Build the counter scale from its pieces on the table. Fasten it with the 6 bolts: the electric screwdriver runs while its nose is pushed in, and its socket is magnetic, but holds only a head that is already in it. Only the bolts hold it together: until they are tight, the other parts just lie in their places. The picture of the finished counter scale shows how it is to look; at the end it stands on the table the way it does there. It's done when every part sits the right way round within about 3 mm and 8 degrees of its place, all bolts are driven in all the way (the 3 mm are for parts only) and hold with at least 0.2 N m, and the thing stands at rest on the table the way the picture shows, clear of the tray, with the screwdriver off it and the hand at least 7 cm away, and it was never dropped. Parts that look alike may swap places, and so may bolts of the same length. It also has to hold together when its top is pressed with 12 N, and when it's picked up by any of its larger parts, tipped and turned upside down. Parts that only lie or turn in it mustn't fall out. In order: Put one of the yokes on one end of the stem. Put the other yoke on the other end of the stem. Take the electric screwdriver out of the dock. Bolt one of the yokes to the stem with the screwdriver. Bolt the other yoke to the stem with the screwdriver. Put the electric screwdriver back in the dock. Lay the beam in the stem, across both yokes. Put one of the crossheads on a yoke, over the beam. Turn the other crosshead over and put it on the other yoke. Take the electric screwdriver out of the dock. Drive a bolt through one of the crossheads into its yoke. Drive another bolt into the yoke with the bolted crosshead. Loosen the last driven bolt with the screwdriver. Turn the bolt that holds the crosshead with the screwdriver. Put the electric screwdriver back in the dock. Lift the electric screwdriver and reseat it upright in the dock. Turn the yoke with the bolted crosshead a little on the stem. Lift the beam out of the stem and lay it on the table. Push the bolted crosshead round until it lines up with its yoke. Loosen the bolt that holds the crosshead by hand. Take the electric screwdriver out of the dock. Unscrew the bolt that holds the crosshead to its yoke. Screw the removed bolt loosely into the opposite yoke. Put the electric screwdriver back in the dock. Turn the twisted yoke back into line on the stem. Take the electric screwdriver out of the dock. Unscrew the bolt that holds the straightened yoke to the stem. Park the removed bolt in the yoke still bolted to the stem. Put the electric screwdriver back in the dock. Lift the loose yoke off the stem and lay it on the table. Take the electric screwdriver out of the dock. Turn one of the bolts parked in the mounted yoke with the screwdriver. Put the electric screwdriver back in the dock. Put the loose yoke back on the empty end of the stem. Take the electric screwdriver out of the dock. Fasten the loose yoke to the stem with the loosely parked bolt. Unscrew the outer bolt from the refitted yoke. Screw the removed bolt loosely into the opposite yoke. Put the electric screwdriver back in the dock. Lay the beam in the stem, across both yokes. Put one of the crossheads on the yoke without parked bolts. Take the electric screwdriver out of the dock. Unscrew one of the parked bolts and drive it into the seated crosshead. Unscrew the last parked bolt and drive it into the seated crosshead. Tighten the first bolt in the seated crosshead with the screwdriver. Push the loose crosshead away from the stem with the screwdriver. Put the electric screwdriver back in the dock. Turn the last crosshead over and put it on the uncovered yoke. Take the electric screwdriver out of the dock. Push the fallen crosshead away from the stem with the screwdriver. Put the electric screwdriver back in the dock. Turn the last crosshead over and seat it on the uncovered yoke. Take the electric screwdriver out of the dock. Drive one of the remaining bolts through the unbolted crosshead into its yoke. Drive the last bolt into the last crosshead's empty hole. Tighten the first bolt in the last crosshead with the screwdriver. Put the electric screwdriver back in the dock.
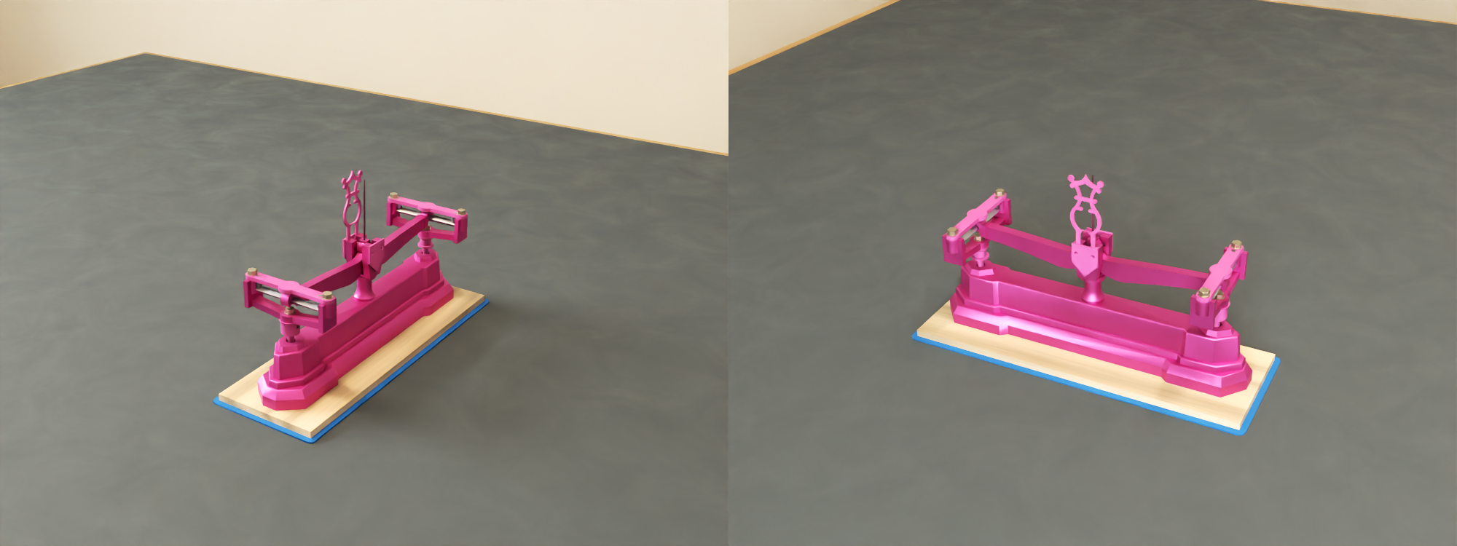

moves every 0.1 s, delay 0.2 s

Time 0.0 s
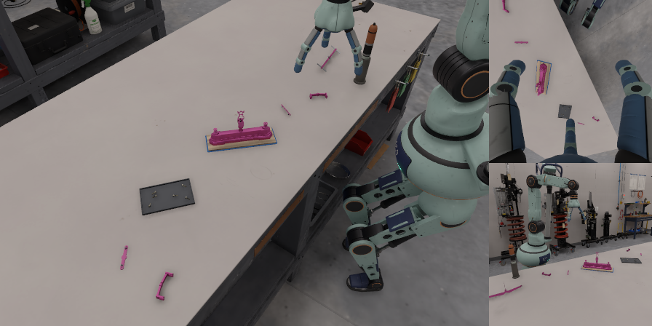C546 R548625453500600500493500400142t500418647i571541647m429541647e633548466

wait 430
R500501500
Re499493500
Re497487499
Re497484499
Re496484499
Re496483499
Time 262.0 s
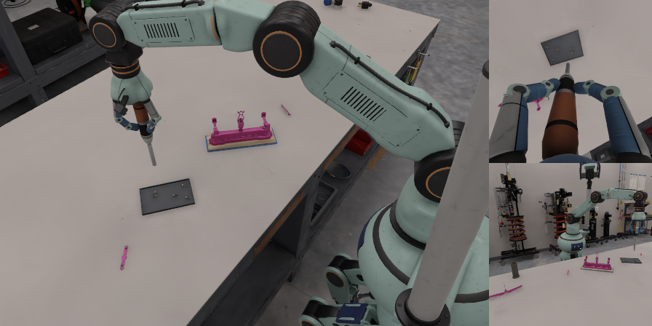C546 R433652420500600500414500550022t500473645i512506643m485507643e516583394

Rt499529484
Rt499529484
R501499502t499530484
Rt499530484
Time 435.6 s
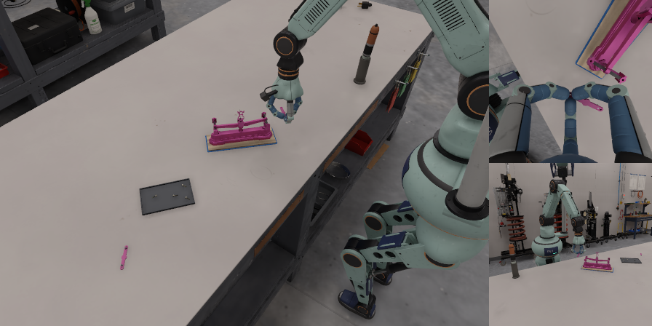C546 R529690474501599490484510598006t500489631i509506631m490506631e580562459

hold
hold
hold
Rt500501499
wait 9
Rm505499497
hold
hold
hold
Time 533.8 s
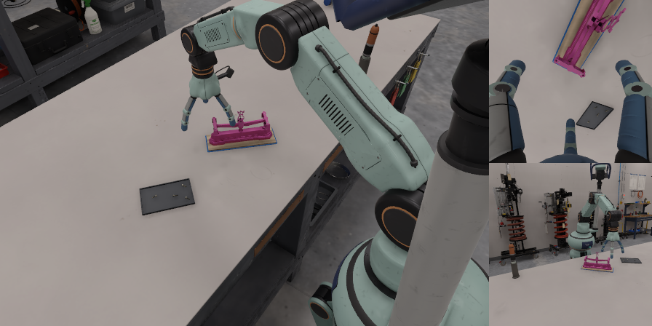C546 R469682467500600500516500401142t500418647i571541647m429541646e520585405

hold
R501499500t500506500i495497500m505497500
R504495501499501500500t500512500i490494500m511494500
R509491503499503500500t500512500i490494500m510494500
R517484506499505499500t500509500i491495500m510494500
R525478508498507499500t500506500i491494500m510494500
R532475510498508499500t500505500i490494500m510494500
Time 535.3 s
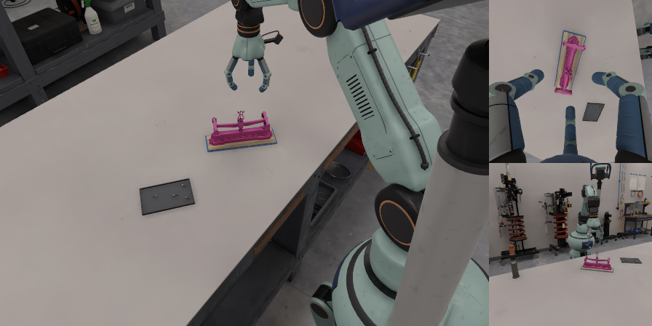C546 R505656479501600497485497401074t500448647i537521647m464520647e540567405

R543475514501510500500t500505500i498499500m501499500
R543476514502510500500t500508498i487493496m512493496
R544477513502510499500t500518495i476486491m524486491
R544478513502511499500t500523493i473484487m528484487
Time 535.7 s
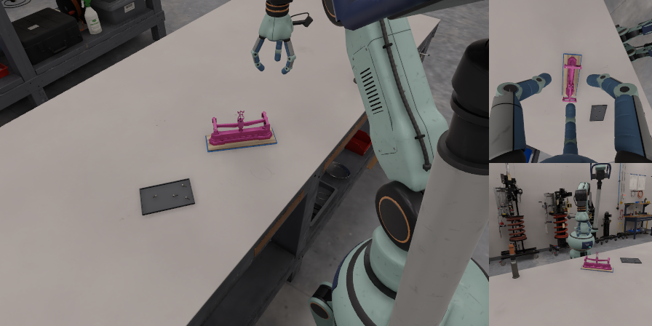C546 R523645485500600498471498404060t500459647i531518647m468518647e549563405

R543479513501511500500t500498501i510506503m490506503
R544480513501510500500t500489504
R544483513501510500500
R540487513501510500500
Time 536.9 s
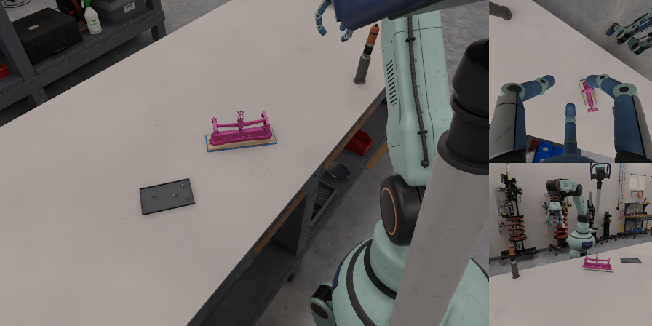C546 R562629498499600500441500419056t500464646i531518646m469518646e565565410

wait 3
B500498500
B500494500
B500490500
B500486500
B500482500
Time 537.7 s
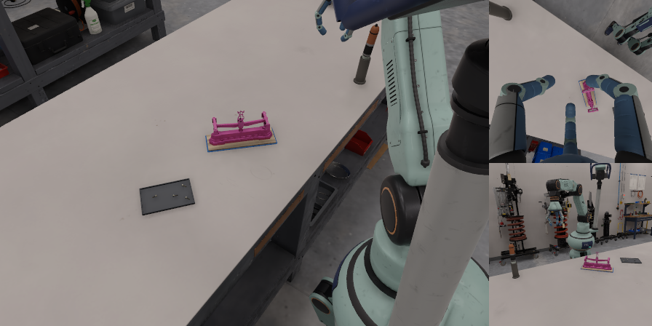C546 R563629499500600500441500419056t500464646i531518646m469518646e566565412

B500479500
B501476500
B501473499
B500470499
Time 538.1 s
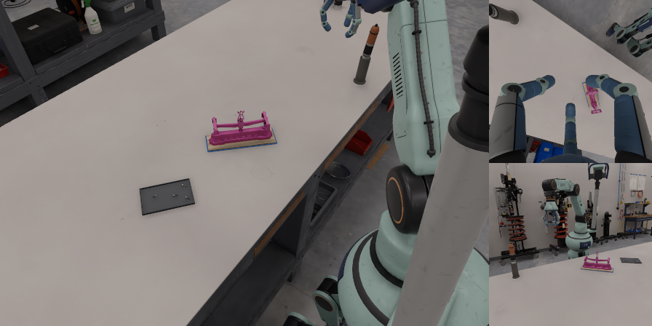C546 R568629506500600500441500419056t500464646i531518646m469518646e571565420

B500468500
B500467500
B501465500
B501463500
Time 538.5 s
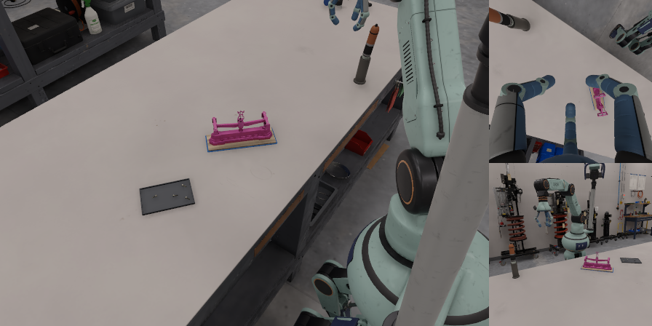C546 R575629515500600500441500419056t500464646i531518646m469518646e577565428

B501462500
B500462499
B500463499
B500464500
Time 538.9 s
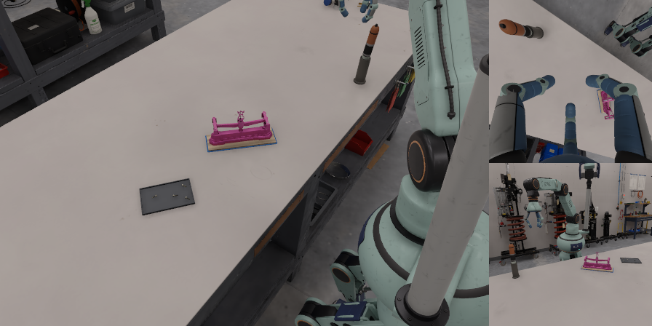C546 R586630530500600500441500419056t500464646i531518646m469518646e589565445

B501464500
B501465500
B500467500
B500469500
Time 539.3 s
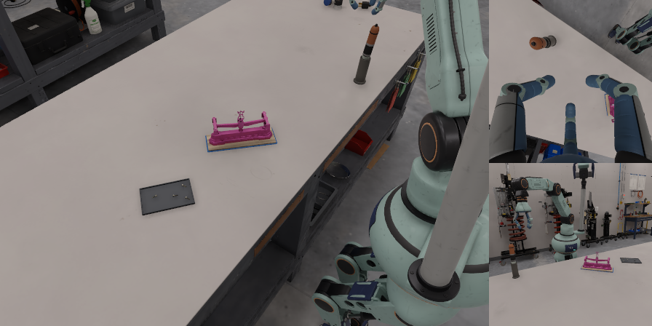C546 R595629543500600500441500420056t500464646i531518646m469518646e598565458

B500471499
B500474499
B501477500
B501481500
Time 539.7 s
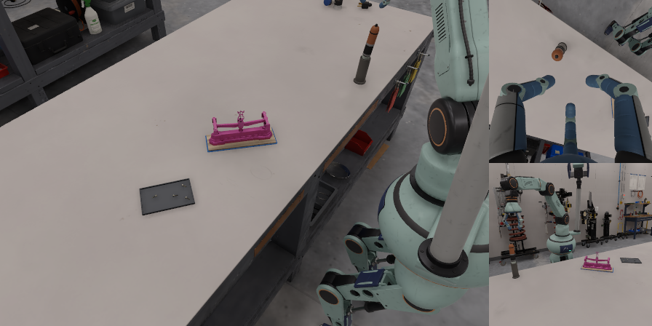C546 R603630554500600500440500420056t500464646i531518646m469518646e606565468

B500485500
B500488500
B500491500
hold
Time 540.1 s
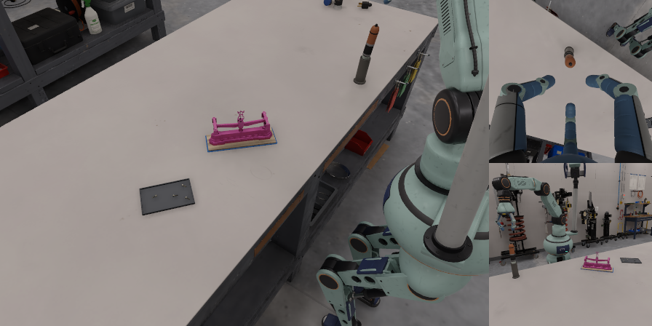C546 R608630561500600500441500420056t500464646i531518646m469518646e610565474

hold
hold
hold
hold
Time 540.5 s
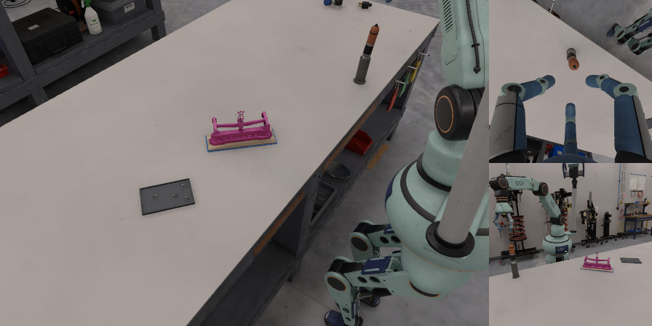C546 R609629562500600500440500420056t500464646i531518646m469518646e611565475

hold
hold
hold
hold
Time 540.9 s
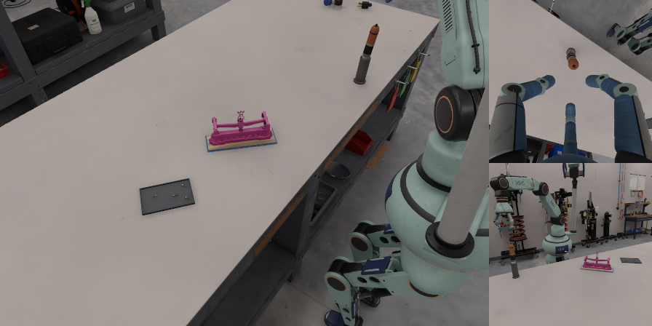C546 R609630562500600500440500420056t500464646i531518646m469518646e611565475

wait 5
R500501500
R500505499
R500511499
R500517498
R500522497
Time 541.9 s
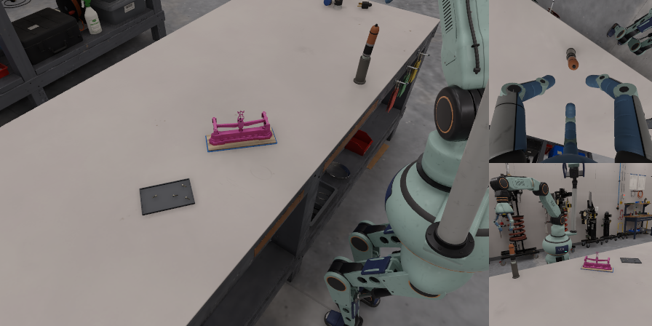C546 R609630562500600500440500420056t500464646i531518646m469518646e611565474

R500524496
R500522496
R500516497
R499510499
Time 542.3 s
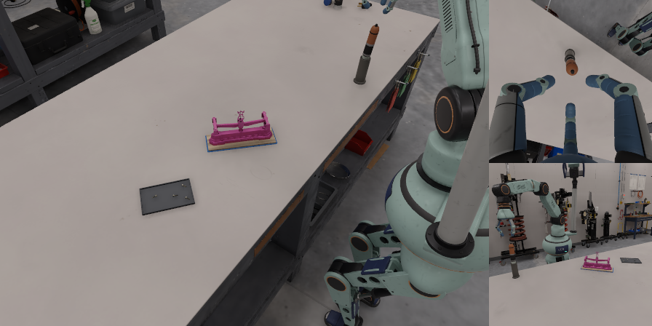C546 R609641560500600500440500420056t500464646i531518646m469518646e610564474

hold
hold
hold
hold
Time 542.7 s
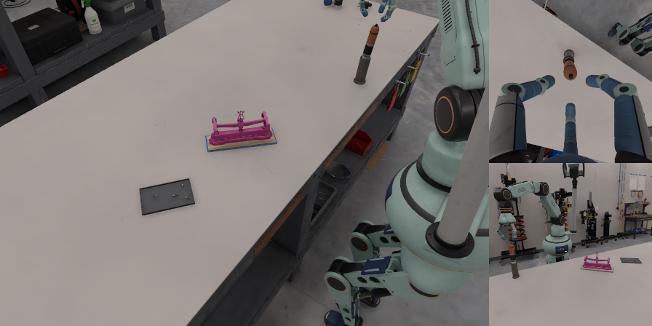C546 R609645560500600500440500420056t500464646i531518646m469518646e610564474

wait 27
R500501500i499500500
R501504498501500501500t500504499i495497499m505497499
R502508496502500502500t500508498i490495497m509495497
R503515496504500502500t500513497i485491495m515491495
R503523496504500502500
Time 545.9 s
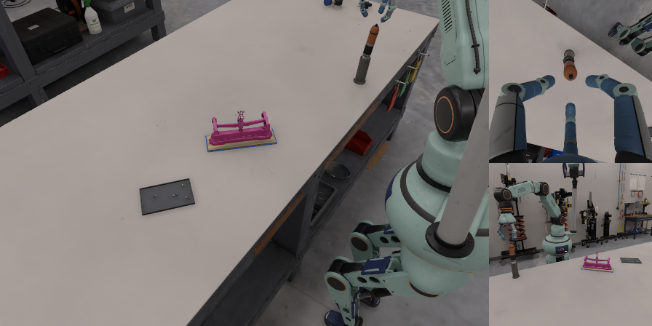C546 R609646559498600501441500420050t500466646i528516646m471517646e610563473

R501530498t500494502i507504503m494504503
R500534501t500491503
R498536502501500500500
R498533502m496502501
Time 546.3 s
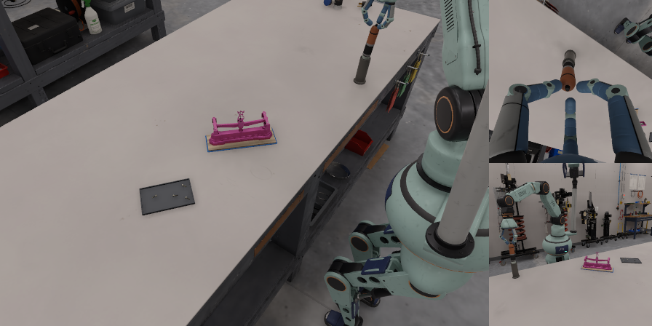C546 R610657558496600505440502420037t500471645i522512645m478513644e610564474

R498528501
R499524500
R500517500
R500512501
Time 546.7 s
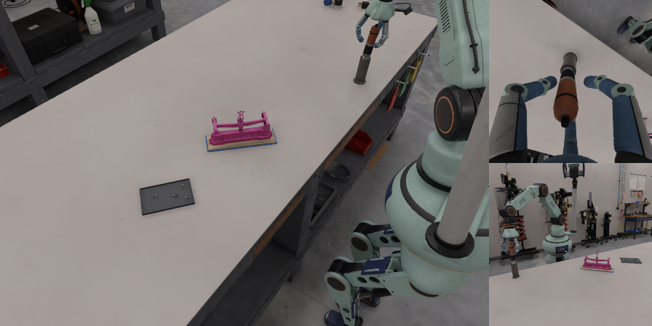C546 R609669559496600506440502420049t500467647i528516647m472517646e610568477

R500506500
R500502500
hold
hold
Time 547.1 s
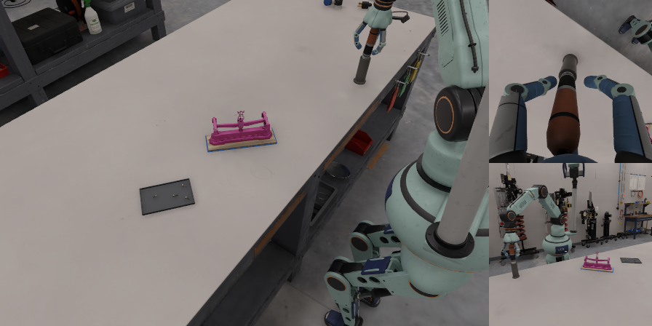C546 R609675559496600506440502420049t500467647i528516647m472517646e610570479

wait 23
R500501500
R500502500
R500503500
R500504501
R500505501
R500504500
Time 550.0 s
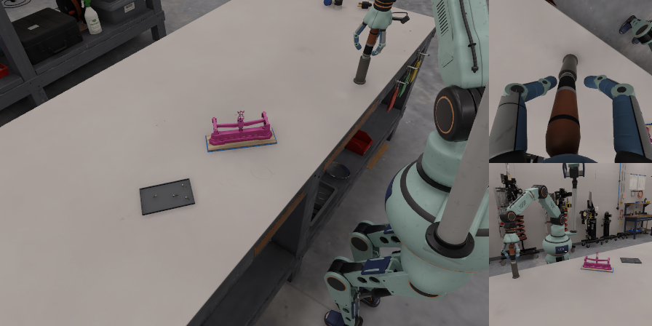C546 R609676559496600506440502420049t500467647i528516647m472517646e610571480

R499504500
R499505500
hold
Rt500502499i497499499m502499499
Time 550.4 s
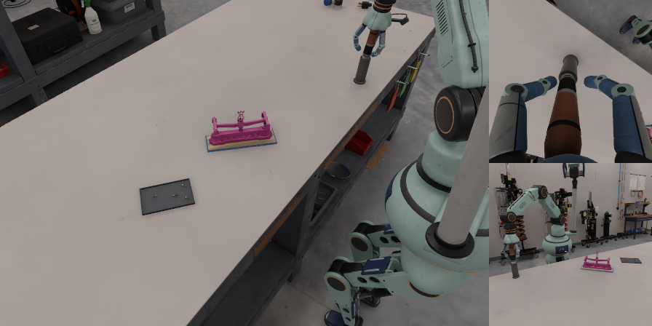C546 R609677559496600506440503420049t500467647i528516647m472517646e610571480

Rt500510497i488493496m512493496
Rt500519493i478487490m522487490
Rt500523490i473484485m527484485
Rt500497502i508505504m492504504
Rt500495502i513507506m488507506
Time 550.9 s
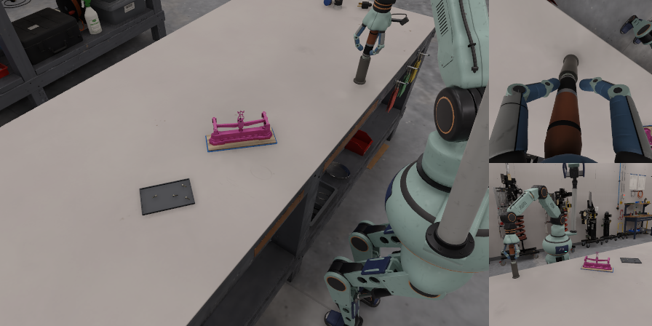C546 R609677559496600507440503420028t500474645i517510642m483510642e610571480

Rt500501501i502501503m497501503
Rt500510497i489493496m511494496
Rt500516494i479487490m521488490
R500500500500500500500t500514494i485491492m515491492
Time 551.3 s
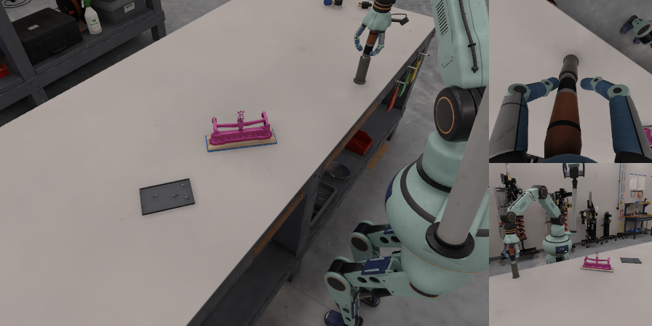C546 R609677559496600507440503420035t500473646i521512646m479512646e610571480

Rt500516494i486492493m513492494
hold
Rt500515494i487491493m513492493
Ri487491492
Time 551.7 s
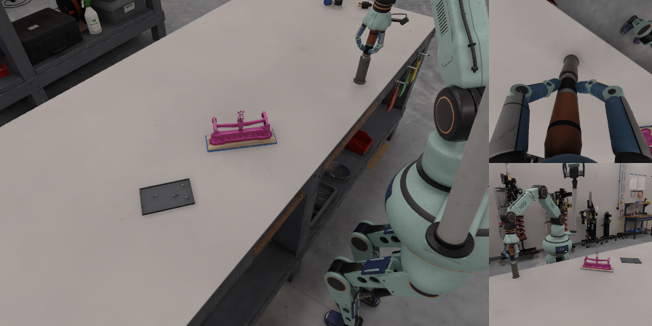C546 R609677560497600507440503420024t500475646i514509644m485509644e610571480

Rt500512495i490493495m510493495
Rt500508497i495495497m505496497
Rt500506498i498497499m502498499
Rt500504499i500499500m500499500
R499502500t500503499i501499500m499500500
R498504500499500500500t500502499i502500500m498500501
R498505499t500504498i499498499m500499500
R499505499t500507498i496497499m504498499
Rt500514495i488493494m512494494
Rt500522490i479488486m521488486
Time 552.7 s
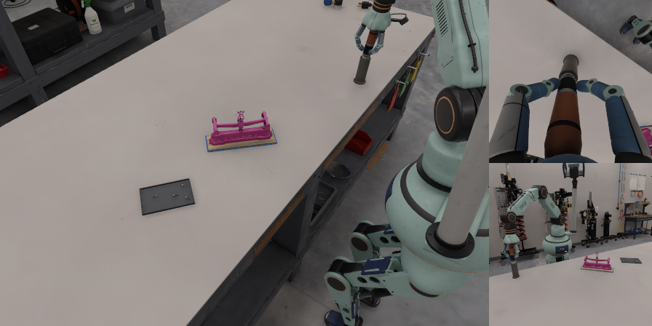C546 R609677559497600506440503420027t500473646i516509645m483509645e610571480

Rt500525488i476486483m523486484
Rt500524489i478487485m521487486
Rt500529484i473483478m527484479
Rt500530483i472482477m528483477
Ri472482476
Rt500530483m528482477
R499503499
R499502499
R499498499
R500492499
R500483499i472481476
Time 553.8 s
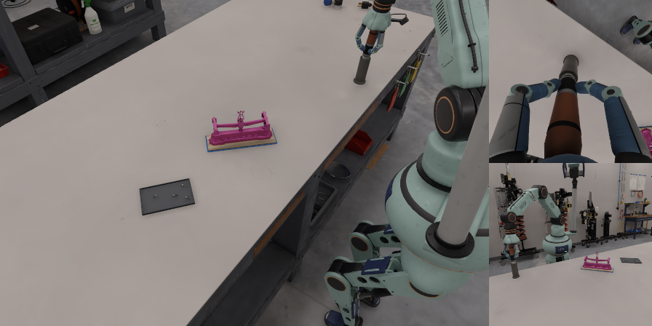C546 R609677559497600506440503420022t500475646i513508644m486508644e610571480

R500475500499500500500m527481477
R500470501498500500500
R500466502497500499500
R500465501
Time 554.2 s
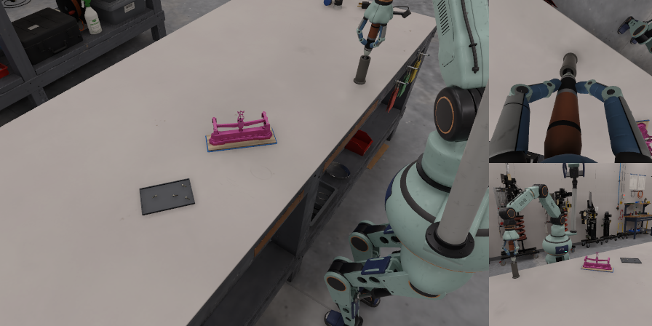C546 R609667559497600505440502420022t500475646i514508644m486509644e610568477

R499465502498500499500
R499468502498500499500m527480477
R499472501498500499500
R500478500498500499500
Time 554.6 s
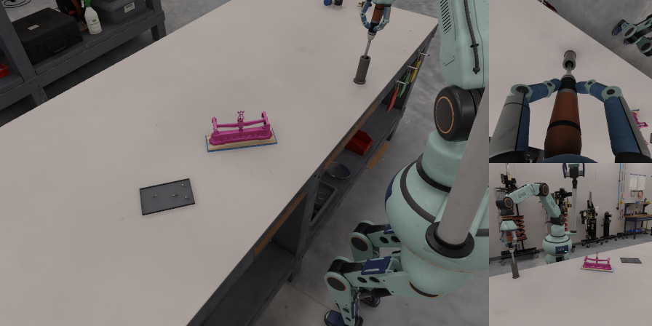C546 R608652560498600502440500420022t500475646i513508644m486509644e610566475

R500485500
R500491500
hold
hold
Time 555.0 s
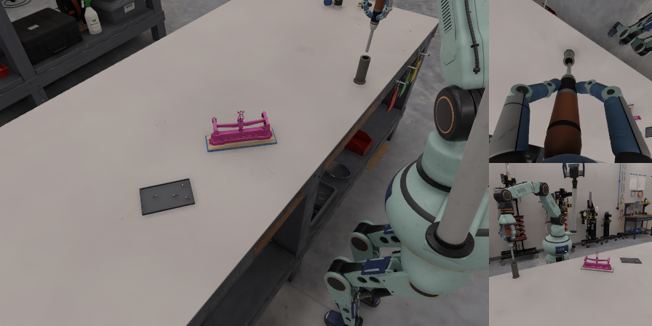C546 R608645560499600500440499420022t500475646i513508644m486508644e610565475

hold
Rm526480478
hold
hold
Rm526479478
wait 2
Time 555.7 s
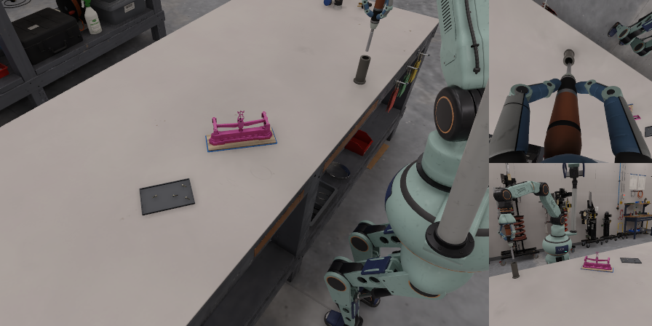C546 R608645560499600500440499420022t500475646i513508644m486508644e610565475

hold
Ri473480476
Rt500531483
hold
hold
Rt500531482
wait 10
Rm526479478
hold
hold
hold
Ri474480476
hold
Ri474480477
hold
hold
Rm525479479
hold
hold
hold
hold
hold
hold
Ri474479477
hold
hold
hold
hold
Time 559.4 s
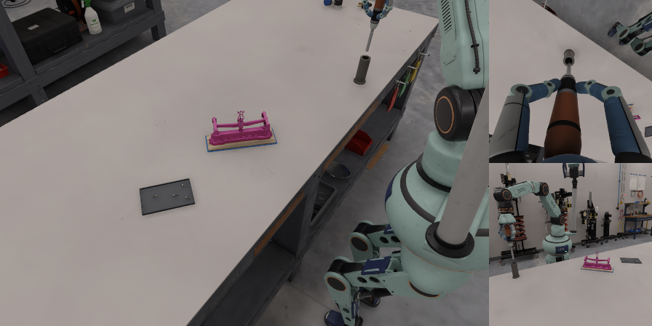C546 R608645560499600500440499420022t500475646i513508644m485508644e610565475

hold
hold
Ri475479477
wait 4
R498498499500501499500m524479479
R493496497500504499500
R486494493499507499500
R478493488498510499500
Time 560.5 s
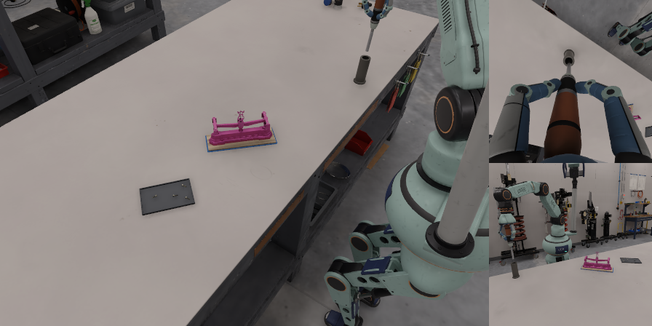C546 R608645560500600500440500420022t500475646i513508644m485508644e610565475

R469492482498512499500
R460492477498511498500
R455491474498508498500
R452491473497505499500
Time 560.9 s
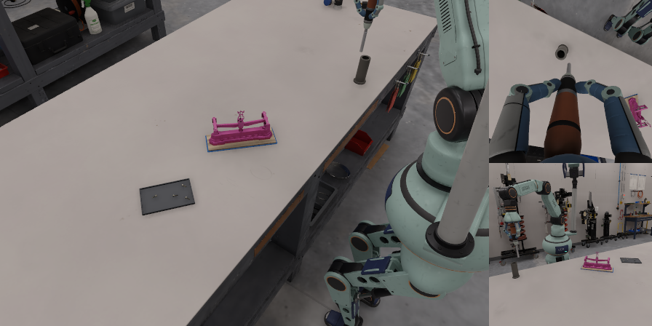C546 R597642553502600497428499431022t500475646i513508644m485508644e603561469

R452492472497504499500
R453493472498502499500
R455494472498500499500m524479480
R456494471
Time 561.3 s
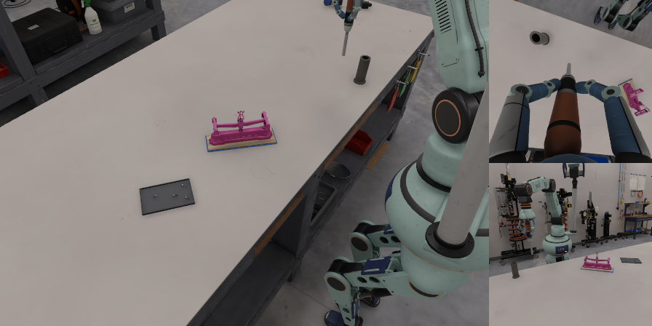C546 R576639541504600494422499437022t500475646i513508644m485508644e596557462

R457495471498500500500
R457496470499499499500i475479478
R457497470499498499500
R455497470499498500500
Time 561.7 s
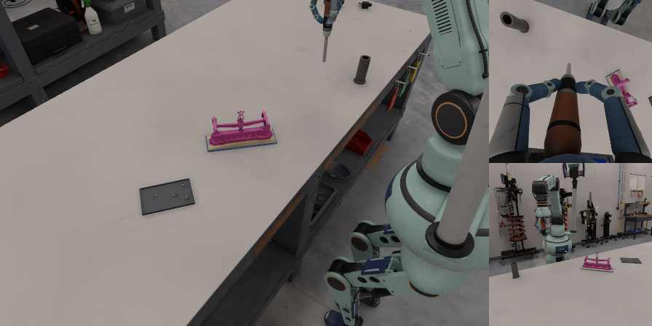C546 R556637528506599492423499437022t500475646i513508644m485508644e589555456

R455497470499498501500
R456498469500498500500
R456498469500498500500
R456498468500497501500
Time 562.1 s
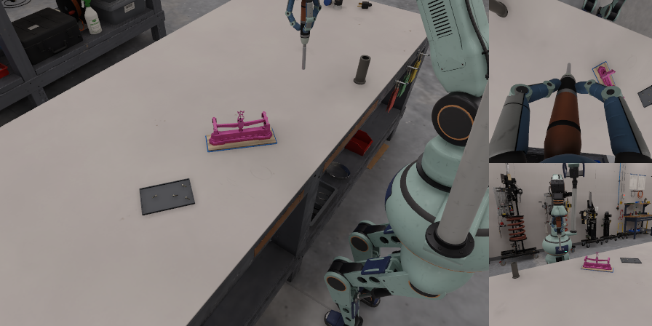C546 R539636516507599491424500435022t500475646i513508644m485508644e584555452

R458499467
R458498467500499501500
R457497467501499501500i476479478m524478480
R457497468501499502500
